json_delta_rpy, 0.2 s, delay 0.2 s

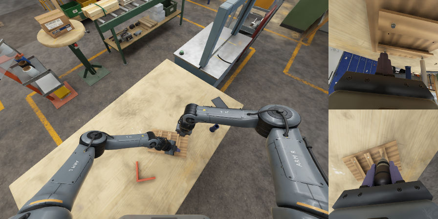R 411 -121 172, 0 1 -100, -30 -95 -1, 35. L 306 -103 57, -12 -64 -76, 98 -19 0, 0. Base. Head 0 64. Camera 222 0 929, 44 0 -90, 0 -100 0

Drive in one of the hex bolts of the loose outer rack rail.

{"right": {"grip": 0.00}, "left": {"position": {"x": 0.5, "y": 0.0, "z": -1.2}}}
